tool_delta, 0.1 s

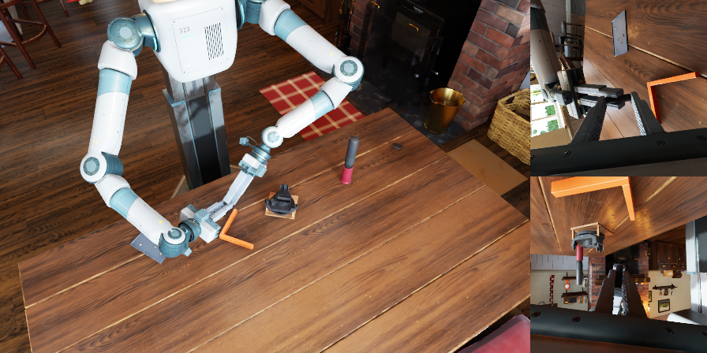R -148 1054 801, 54 32 78, -78 -14 60, 13. L -136 1047 814, -56 57 -60, 25 81 53, 48. Base. Camera 1220, -1 75 66, 100 2 0

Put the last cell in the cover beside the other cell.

R500500499500500500511 L500501500500500500496 B500500500
